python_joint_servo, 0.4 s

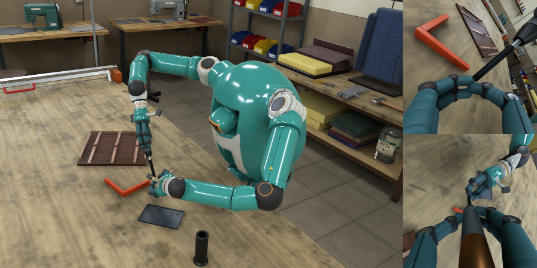R joints 79 78 -61 124 100 -50 9, 430 -110 170, 10 58 -80, 60 61 52, 19, tips 0 -18 144, 12 16 145, -12 19 146. L joints 59 48 -59 96 -65 41 -110, 433 -24 47, -8 -88 -47, -69 -29 66, 0, tips 0 5 129, 12 -3 130, -12 -3 130. Torso joints 441. Base. Camera 951 1044 890, -49 -73 -47, -84 54 5
right.servo_j([1.374, 1.358, -1.073, 2.156, 1.738, -0.881, 0.149])
right.gripper.move(0.019)
right.move_thumb(0.000, -0.018, 0.144)
right.move_index(0.012, 0.016, 0.145)
right.move_middle(-0.012, 0.019, 0.146)
left.servo_j([1.038, 0.832, -1.033, 1.682, -1.129, 0.708, -1.921])
left.gripper.move(0.000)
left.move_thumb(0.000, 0.005, 0.129)
left.move_index(0.012, -0.003, 0.130)
left.move_middle(-0.012, -0.003, 0.130)
torso.move(0.441)
base.move(0.000, 0.000, 0.000)

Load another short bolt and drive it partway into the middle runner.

right.servo_j([1.330, 1.359, -1.029, 2.149, 1.760, -0.875, -0.256])
right.gripper.move(0.004)
right.move_thumb(0.000, 0.009, 0.129)
right.move_index(0.012, -0.005, 0.135)
right.move_middle(-0.012, -0.004, 0.136)
left.servo_j([1.041, 0.833, -1.034, 1.684, -1.131, 0.707, -1.917])
left.move_thumb(0.000, 0.003, 0.128)
left.move_index(0.012, -0.001, 0.129)
left.move_middle(-0.012, -0.001, 0.129)
